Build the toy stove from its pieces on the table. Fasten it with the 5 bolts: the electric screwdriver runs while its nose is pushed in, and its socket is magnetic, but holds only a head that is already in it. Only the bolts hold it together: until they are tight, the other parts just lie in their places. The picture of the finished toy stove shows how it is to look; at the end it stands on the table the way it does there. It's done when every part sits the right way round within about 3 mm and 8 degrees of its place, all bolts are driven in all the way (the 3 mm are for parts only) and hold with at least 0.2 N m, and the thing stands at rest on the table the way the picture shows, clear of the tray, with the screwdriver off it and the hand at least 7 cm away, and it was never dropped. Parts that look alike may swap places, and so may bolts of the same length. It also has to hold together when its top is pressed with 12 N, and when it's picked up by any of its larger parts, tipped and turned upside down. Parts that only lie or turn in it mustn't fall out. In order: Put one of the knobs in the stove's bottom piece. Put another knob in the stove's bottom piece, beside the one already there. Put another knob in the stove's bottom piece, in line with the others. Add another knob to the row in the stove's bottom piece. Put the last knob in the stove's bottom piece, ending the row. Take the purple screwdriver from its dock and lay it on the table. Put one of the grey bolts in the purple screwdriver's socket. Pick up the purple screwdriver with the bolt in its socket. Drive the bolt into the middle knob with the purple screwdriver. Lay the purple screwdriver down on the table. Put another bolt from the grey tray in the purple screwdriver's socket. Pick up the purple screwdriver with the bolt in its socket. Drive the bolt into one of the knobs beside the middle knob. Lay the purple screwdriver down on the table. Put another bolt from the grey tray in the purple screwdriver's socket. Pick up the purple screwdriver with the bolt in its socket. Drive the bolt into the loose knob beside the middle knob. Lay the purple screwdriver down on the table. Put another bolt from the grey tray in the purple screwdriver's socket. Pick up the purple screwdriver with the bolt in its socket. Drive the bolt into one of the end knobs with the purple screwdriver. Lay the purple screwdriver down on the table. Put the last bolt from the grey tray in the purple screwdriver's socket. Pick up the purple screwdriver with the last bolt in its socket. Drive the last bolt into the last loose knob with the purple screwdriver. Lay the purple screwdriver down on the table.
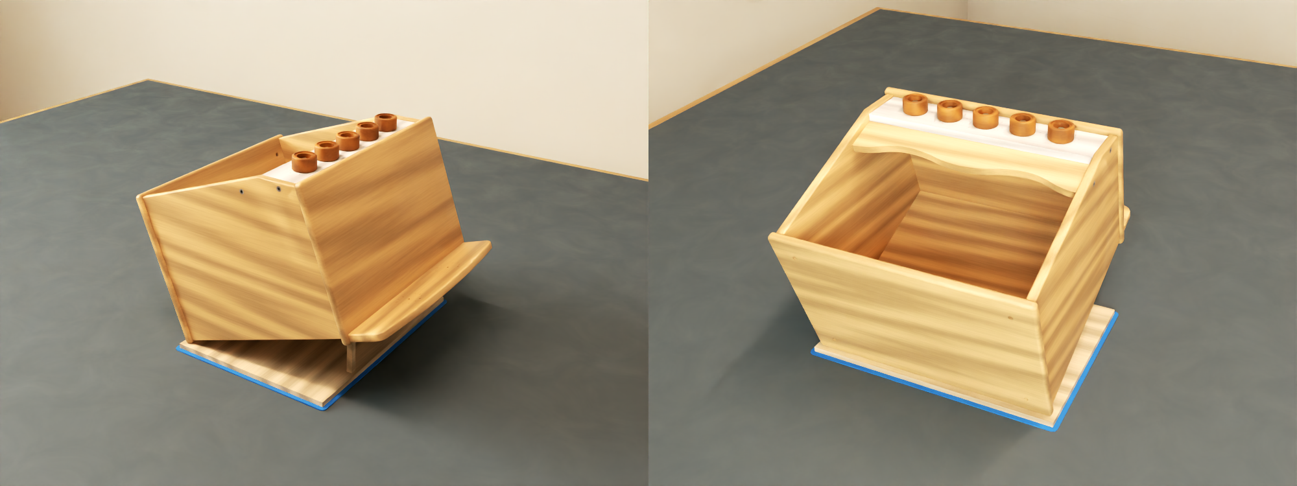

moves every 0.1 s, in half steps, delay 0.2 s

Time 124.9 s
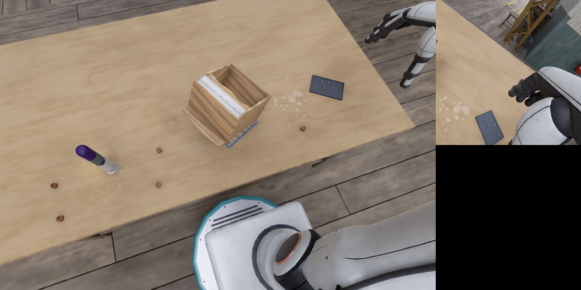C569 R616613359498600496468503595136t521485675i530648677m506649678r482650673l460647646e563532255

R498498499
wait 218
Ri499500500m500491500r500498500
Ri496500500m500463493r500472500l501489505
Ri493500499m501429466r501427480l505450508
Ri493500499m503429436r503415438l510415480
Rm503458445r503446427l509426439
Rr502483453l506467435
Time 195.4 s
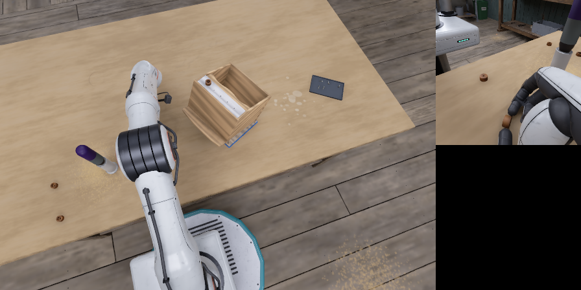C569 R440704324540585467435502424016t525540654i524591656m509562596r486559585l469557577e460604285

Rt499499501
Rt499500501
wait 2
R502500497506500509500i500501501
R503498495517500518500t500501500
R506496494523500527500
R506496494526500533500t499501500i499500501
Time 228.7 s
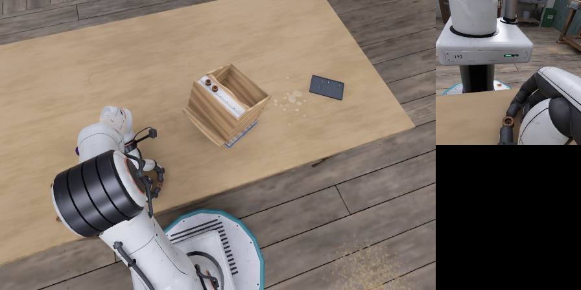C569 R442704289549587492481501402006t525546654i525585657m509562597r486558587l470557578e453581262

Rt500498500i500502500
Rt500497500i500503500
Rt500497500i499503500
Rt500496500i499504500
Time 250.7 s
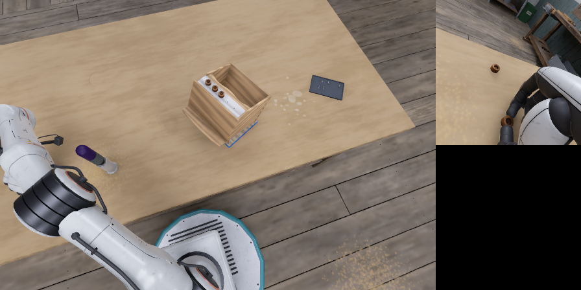C569 R346704288502600498480499402005t525547654i526584656m509562591r486559581l470558573e421606261

Rr500502499
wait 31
R503496499
R503486499
R501468498
R500446496
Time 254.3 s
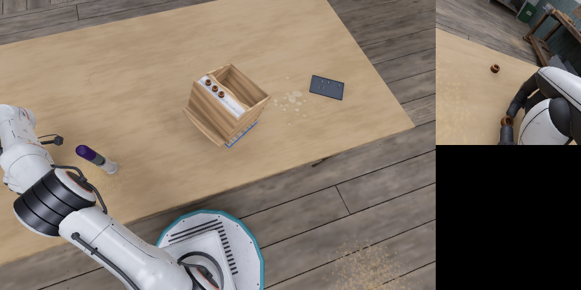C569 R346704288502600498480499402006t525547654i526584656m509564589r486561580l469559572e421606261

R502424497
R508404498
R518396505
R529398511
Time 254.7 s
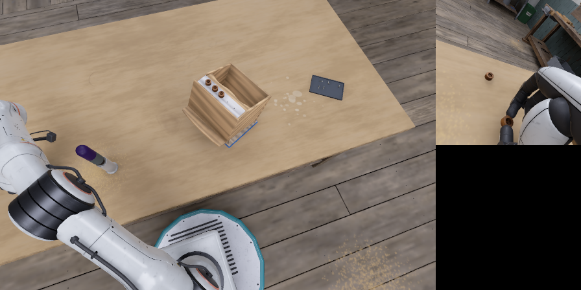C569 R346694288502600499480499402006t525547654i526584656m509564589r486561580l469559572e423602259

R541402517
R551406520
R563414523
R572420529498504499500
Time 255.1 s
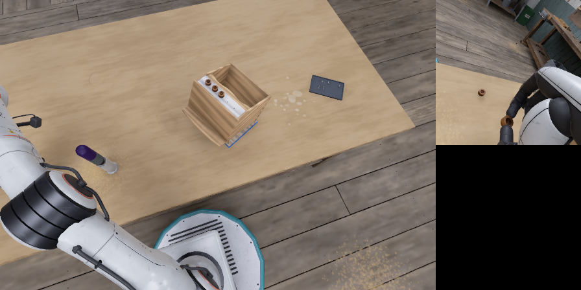C569 R351672290501600499480499402006t525547654i526584656m509564589r486561580l469559572e429592257

R577424532498508499500
R583430533499514497500
R586438535498518496500
R590444538498522496500
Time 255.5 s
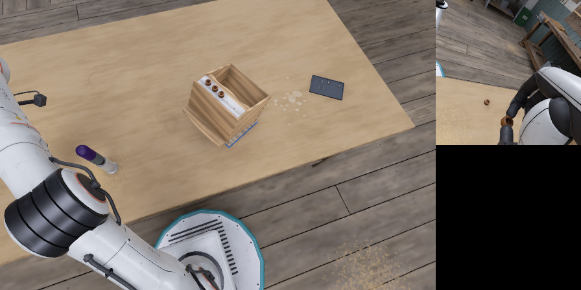C569 R365654296500600499478499403006t525547654i526584656m509564589r486561580l469559572e439583255

R593450540498526499500
R594456538500530500500t501504499
R596460539499532497500
R596464539499532497500
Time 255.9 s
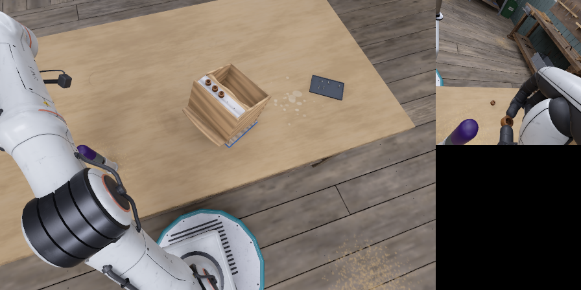C569 R384642305500600498462498408006t525547654i526584656m509564589r486561580l469559572e452576253

R597468542499532497500
R599470541501536498500
R598472540501536498500
R598476540501536498500
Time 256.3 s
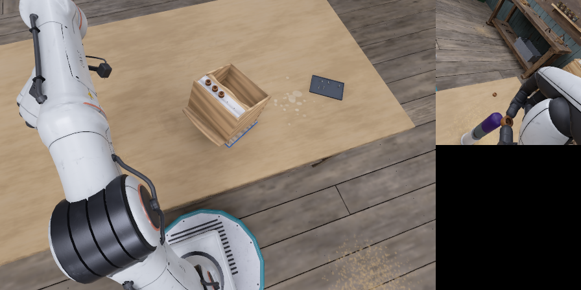C569 R405634314500600497440498420006t525547654i526584656m509564589r486561580l469559572e464570250

R598482543501536498500
R597484542501536498500
R597486542501536498500
R599488541501536498500
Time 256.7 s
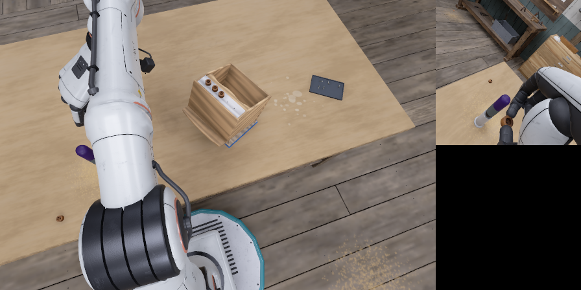C569 R426629323500600497420498440006t525547654i526584656m509564589r486561580l469559572e473567247

R599492541501536498500
R599494541501536498500
R600498540502532497500
R602500541502532497500
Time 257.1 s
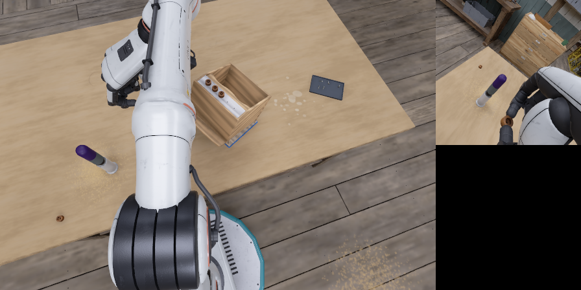C569 R447627333498600497407497464006t525547654i526584656m509564589r486561580l469559572e481567247

R599504541502530497500
R599508541502526497500
R599512541503520499500
R598516540503516499500
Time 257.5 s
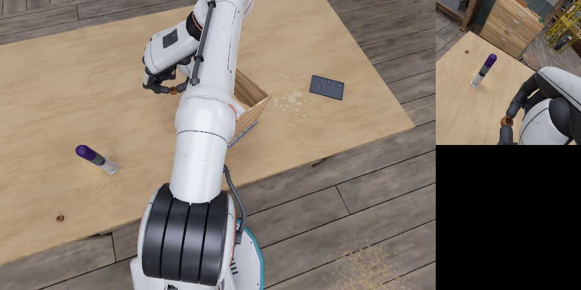C569 R469627342498600497401498488006t525547654i526584656m509564589r486561580l469559572e487568249

R596524539502512497500
R594532535
R588548529
R578564523
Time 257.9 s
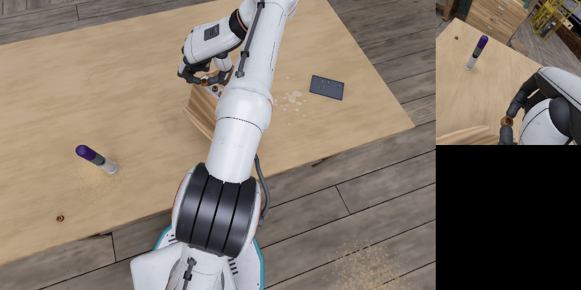C569 R490631351498600498400498501006t525547654i526584656m509564589r486561580l469559572e495573257

R549568512
R522564499
R500542493
R497518493
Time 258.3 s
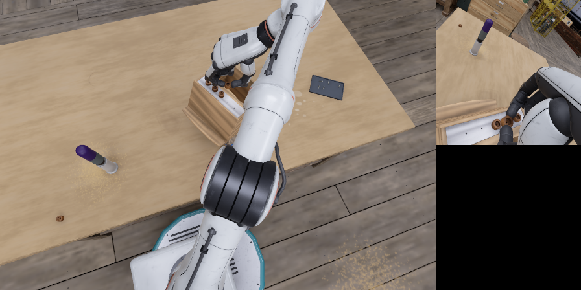C569 R506642356498600498400498502006t525547654i526584656m509564589r486561580l469559572e503581265

hold
hold
hold
hold
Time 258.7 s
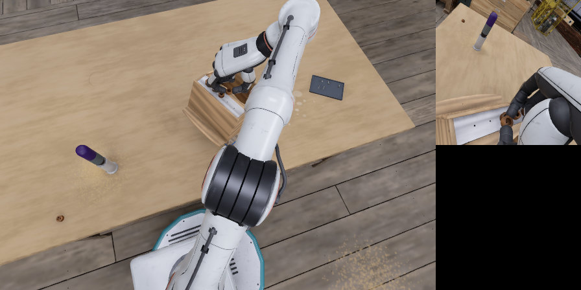C569 R507649356499600498400499501006t525547654i526584656m509564589r486561580l469559572e503581265

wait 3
R499500497
R500506486
R498516470
R498520470
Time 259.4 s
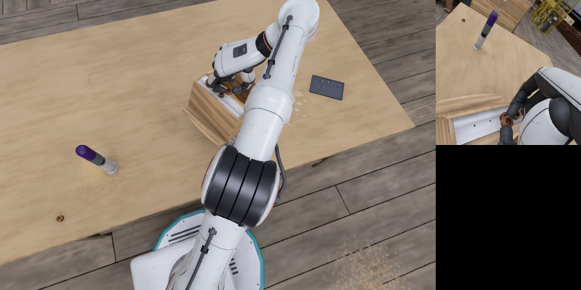C569 R507650356499600498400499501006t525547654i526584656m509564589r486561580l469559572e503580265

R499522483
R499520494
R499516497
R499508497
